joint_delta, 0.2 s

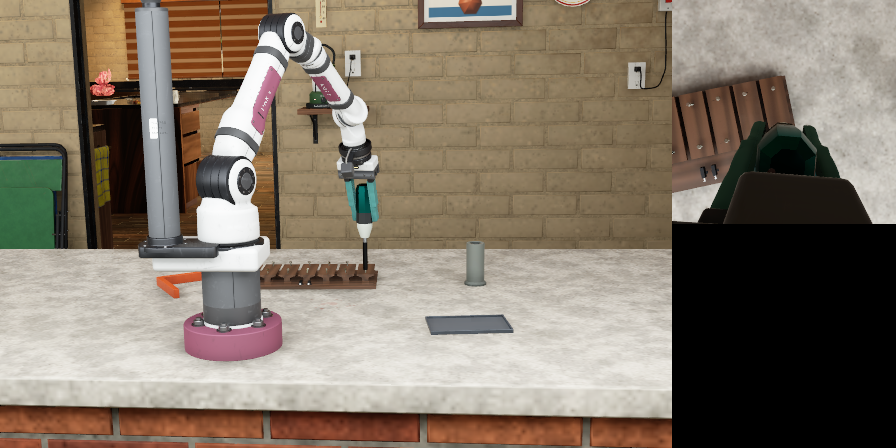R joints 26 30 100 -1 35 -26, 453 -199 152, 33 -9 -94, -25 -97 0, 33. Camera -1460 -347 487, 98 11 -18, 11 -99 -2

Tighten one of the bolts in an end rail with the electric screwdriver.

R500501506502491503467
